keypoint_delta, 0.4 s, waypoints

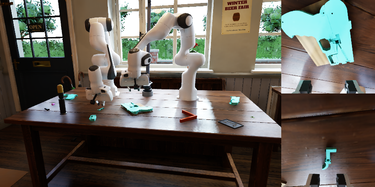R -305 428 1367, 5 98 21, -95 -2 30, 25. L -52 317 1340, -4 97 25, -99 0 -13, 50. Camera 474, -1 25 97, 100 2 0

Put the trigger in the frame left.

R501532505501499501501499501 L500500500
